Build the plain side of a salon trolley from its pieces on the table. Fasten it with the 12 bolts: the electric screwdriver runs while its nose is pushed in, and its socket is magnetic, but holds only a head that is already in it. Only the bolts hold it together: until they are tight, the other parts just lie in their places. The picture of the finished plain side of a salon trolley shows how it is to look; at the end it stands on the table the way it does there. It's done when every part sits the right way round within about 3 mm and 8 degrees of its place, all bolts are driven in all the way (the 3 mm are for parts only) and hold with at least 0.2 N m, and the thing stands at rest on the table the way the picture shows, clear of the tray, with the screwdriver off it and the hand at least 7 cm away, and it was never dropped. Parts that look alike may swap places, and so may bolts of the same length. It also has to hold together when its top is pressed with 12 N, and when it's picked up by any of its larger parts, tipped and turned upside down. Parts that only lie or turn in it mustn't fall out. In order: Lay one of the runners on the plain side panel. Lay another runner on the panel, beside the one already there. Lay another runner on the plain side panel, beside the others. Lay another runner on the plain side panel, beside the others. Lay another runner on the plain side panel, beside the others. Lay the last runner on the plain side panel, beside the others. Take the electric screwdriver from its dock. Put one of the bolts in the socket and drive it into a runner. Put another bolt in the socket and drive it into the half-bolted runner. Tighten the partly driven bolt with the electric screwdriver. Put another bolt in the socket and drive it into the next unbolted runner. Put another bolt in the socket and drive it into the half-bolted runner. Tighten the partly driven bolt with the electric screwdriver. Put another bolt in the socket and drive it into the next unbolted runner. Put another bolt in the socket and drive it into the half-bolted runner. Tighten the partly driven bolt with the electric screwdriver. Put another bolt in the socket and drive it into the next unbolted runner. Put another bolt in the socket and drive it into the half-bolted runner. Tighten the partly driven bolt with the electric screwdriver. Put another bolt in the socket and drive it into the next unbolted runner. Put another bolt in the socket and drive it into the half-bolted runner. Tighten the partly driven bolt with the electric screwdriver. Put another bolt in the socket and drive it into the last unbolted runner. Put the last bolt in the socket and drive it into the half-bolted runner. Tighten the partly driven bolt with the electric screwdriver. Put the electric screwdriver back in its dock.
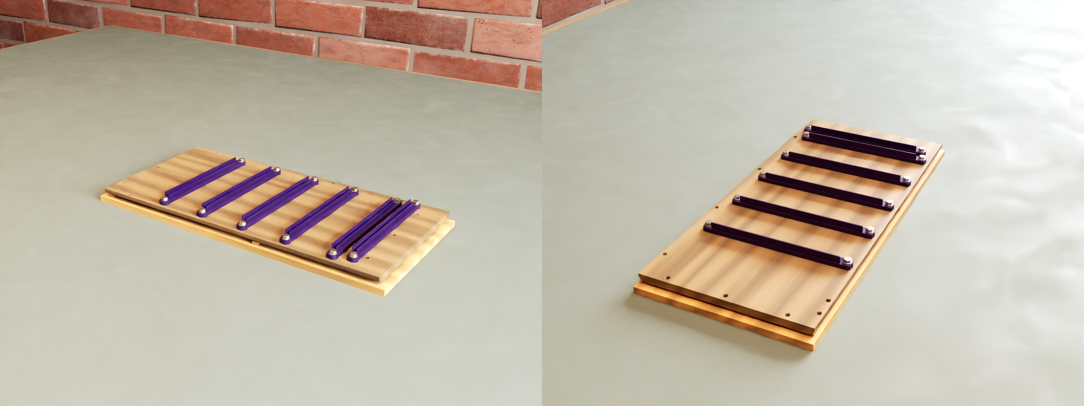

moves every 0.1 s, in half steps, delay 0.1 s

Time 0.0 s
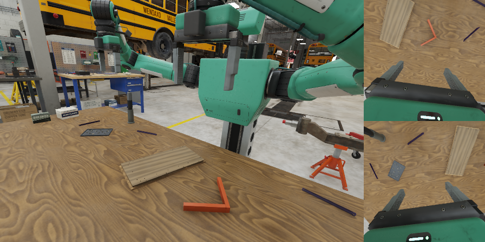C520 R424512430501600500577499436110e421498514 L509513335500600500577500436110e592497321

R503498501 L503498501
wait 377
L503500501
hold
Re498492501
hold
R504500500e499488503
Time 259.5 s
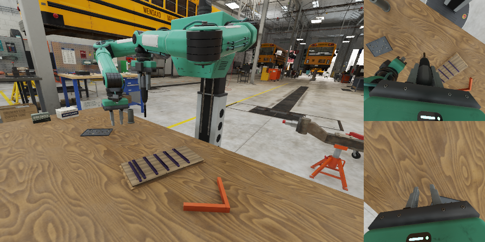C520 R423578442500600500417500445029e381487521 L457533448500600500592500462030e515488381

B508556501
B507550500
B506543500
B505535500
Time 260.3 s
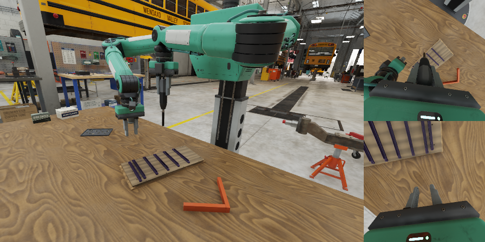C520 R447578415499600500417500445029e407487492 L481533421500600500593500462030e541488353

L498496505
hold
hold
hold
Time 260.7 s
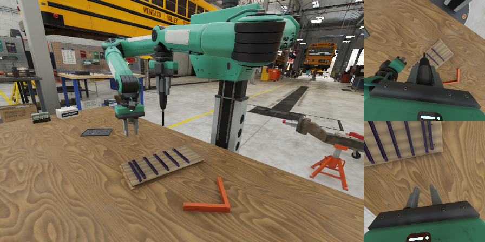C520 R446578416500600500417500445029e407487492 L481533422500600500592500462030e541488352

hold
hold
hold
hold
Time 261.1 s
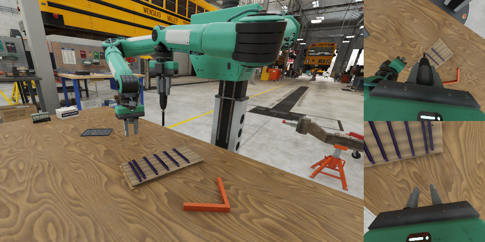C520 R446578415500600500417500445029e407487492 L481533422500600500593500462030e541488352

hold
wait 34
R503494501
R503478501
R499464503500508500500 L502496499500498500500
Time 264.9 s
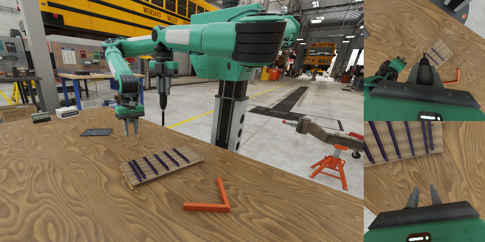C520 R446578416500600500417500445029e407487492 L481533422500600500592500462030e541488352

R483466515500536500500 L498494492500486500500
R465480528500562500500 L496492482500472500500
R453496536500576500500 L489488468500452500500
R448506536500582500496e495504549 L484486457500436500500
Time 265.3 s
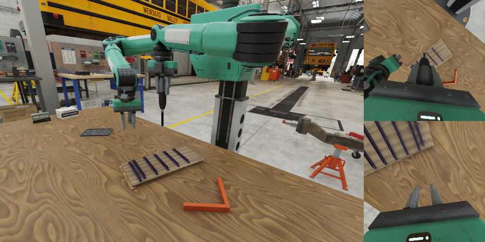C520 R441572420500600500403500475029e405485501 L480532419500600500597500477030e543488351

R448512536500584500500 L481486451498428501500
R450512535500584500500 L481486451498428501500
R453510536500584500500 L483484455501434502500
R451508537500584500496e500502542 L486486462501442502500
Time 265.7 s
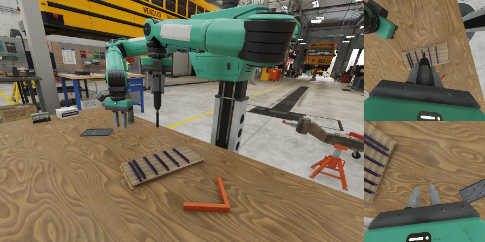C520 R429574428501600500408500539025e405487513 L475530408500600500595500531030e546487349

R449508538498582501500 L492490475498458501500
R451510537501582502500 L498494486498476501500
R451510537500584500500 L499494494500490500500
R453510536500584500496e505500533
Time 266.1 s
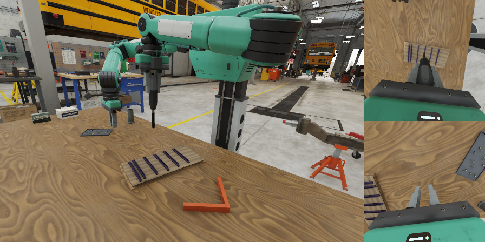C520 R419577435500600500443500582021e405487520 L473528403500600499584501555030e546487348

R453508536500584500500
R451508537501584502500
R453512536500582500500
R453512536500582500496
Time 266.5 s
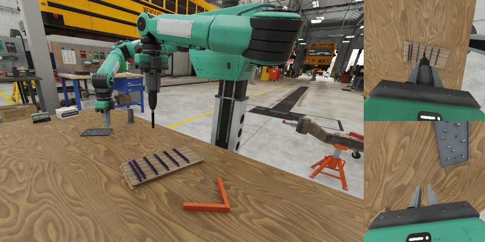C520 R407579443501600500504500600017e407487528 L472528403500600500583500556030e547487348

R452512534500584500500e502498519
R451510537501584502500
R449508538501584502500
R452512539500578500495
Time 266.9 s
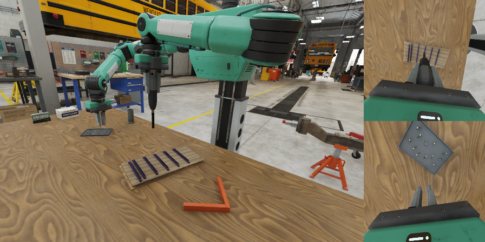C520 R396582451501600500563500578013e408487534 L472529403500600500583500555030e547487348

R465532528500560500500
R478550519500540500500
R490546507500520500500
R498530501
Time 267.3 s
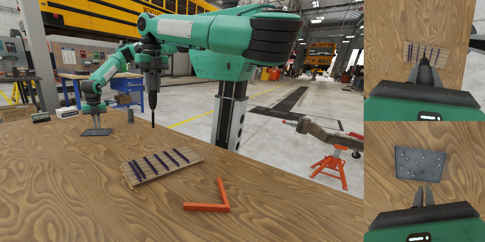C520 R387591457501600500592499539007e409491535 L472528403500600500583500555030e547487348

R503514501
hold
hold
hold
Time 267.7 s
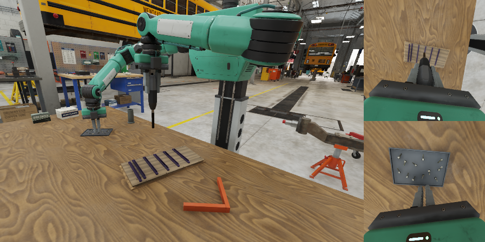C520 R387595457501600500593499538007e409492535 L472528403500600500583500555030e547487348

hold
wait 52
R502498504501506502500 L504498500
R496504511499516503500 L506506499
R493512519498526501506 L507510497
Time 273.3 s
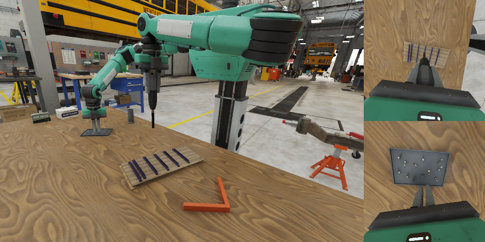C520 R387594458501600500593499536007e409492535 L472529403500600500583500555030e547487348

R492518521500528500500 L505510497
R495520518501524502500 L504508498
R499516507e499504489
R501510502500504500500 L504498500
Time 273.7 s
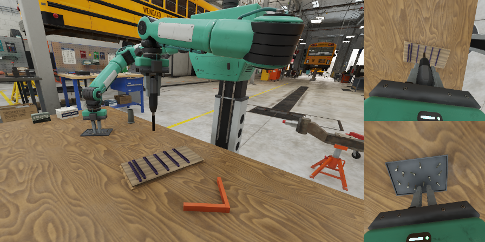C520 R385599461500600500598500518013e410493536 L473531402500600500583500555030e548489348

hold
R503500501500500500495
hold
hold
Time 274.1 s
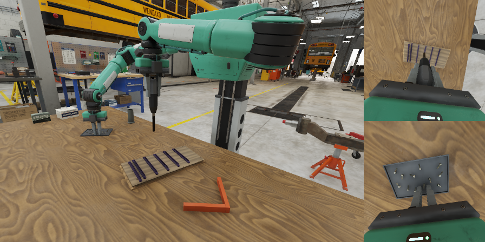C520 R384600461500600500599500516006e409493535 L473532402500600500583500555030e548489348

hold
R503498501500500500494
hold
hold
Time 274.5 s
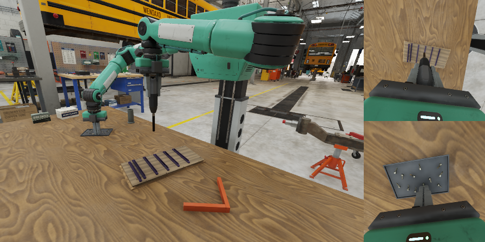C520 R384600462500600500599500516001e409493535 L473532402500600500583500555030e548489348

hold
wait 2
R504490500
R504470500
R501452502499490503500
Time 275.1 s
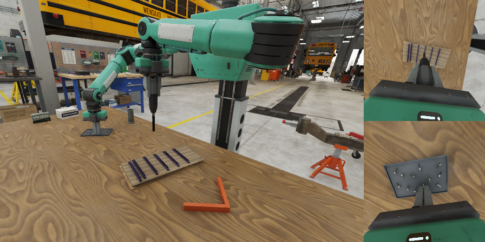C520 R385598461500600500599500516002e409492537 L473532402500600500583500555030e548489348

R495442507499466503500
R489448510500442504500
R488468512500424504500
R494486510498414505500
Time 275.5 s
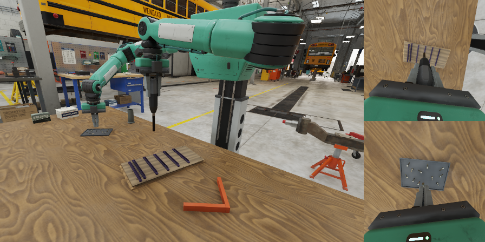C520 R382588464497600498584503554002e410487542 L473532402500600500583500555030e548489348

R506494499496412502500
R519494489494412496500e497494499
R531492481488412494500
R538492473486412493500
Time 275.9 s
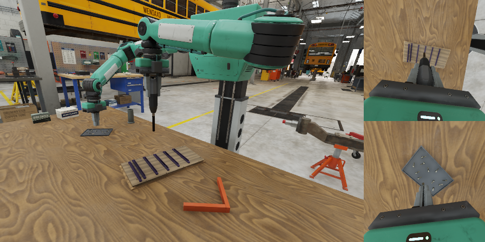C520 R385587461502600492532507594002e410486543 L473532402500600500583500555030e548489348

R548494470483414493500
R551494467481416493500
R553494463479418492500
R559492461478418491500
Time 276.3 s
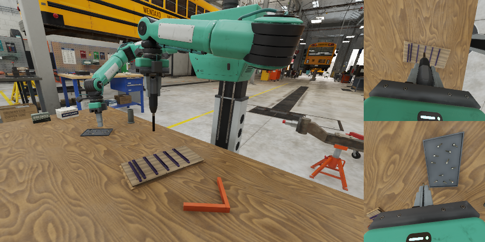C520 R396586454515597483470521593002e410487542 L473532402500600500583500555030e548489348

R560492458477420489500e494512469
R563494456474420488500
R567494455470424488500
R571494455464426486500
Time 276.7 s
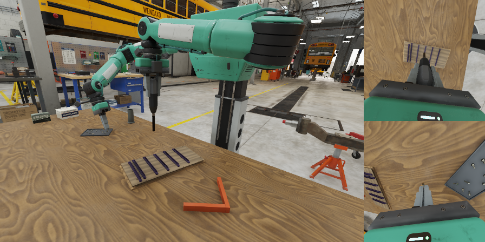C520 R409585444535591479426541554002e409491536 L473532402500600500583500555030e548489348

R569492454460428486500
R571490455460430486500
R574490456459432484500
R574490456458432482500
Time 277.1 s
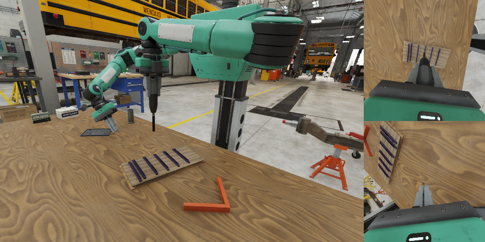C520 R424584434557579478418558495002e410499529 L473532402500600500583500555030e548489348

R577488452457434480500
R580488450457438479500
R580488450457440476500
R583488451457442474500e521548414
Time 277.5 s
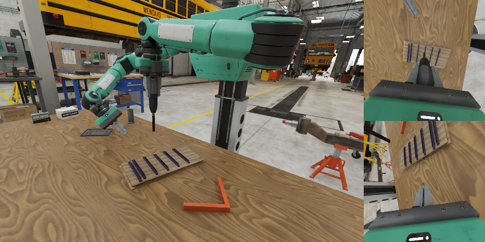C520 R439582424575564485440559446002e411507519 L473532402500600500583500555030e548489348

R580488450453446471500
R579490451452450470500
R580490453450454466500
R577488452448460465500
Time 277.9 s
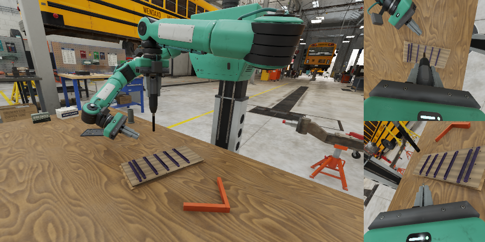C520 R456580413591542500481541411002e417518501 L473532402500600500583500555030e548489348

R574490456447466463500
R563490461455472466500
R547492473468480475500
R528494484481490487500
